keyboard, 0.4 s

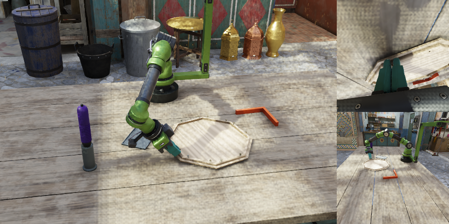R 29 732 1006, 55 79 27, -30 -12 95, 6. Camera 1527, 0 50 87, 100 -1 0

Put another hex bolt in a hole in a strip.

> d1 f3 w1 x6
